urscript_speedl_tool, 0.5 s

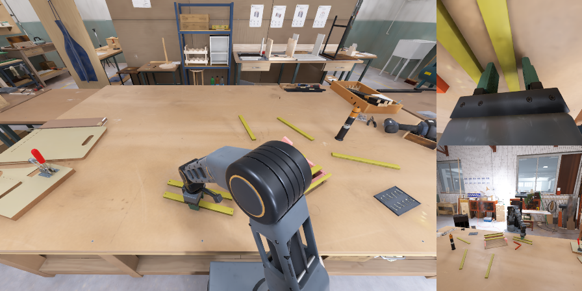R -89 601 353, 0 100 0, -27 0 -96, 46. Base. Camera 1382, 0 65 76, 100 0 0

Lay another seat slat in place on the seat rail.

speedl(in_tool([0.000, 0.000, 0.001, 0.00, 0.00, 0.00]), a=5)
rq_move(239)
set_base([0.000, 0.000, 0.000])
